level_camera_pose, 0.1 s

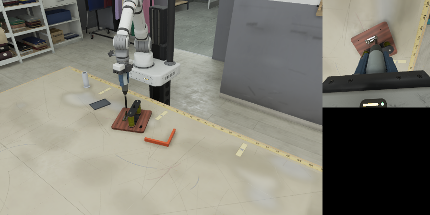R -199 613 1164, -1 100 0, 53 1 85, 34. Base. Camera 844, 0 55 83, 100 0 0
R450653541499600500553501585034 B500500500

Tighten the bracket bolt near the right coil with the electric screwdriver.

R450655541499600500553501585000
